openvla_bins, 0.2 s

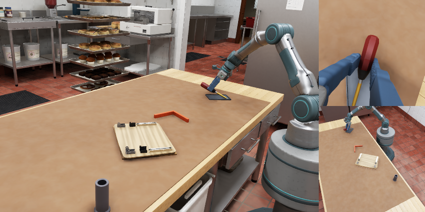R 337 -119 1902, -55 72 42, 27 -32 91, 30. Base. Camera 609, 7 -93 -36

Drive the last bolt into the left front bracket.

130 128 128 127 129 126 1 128 128 128
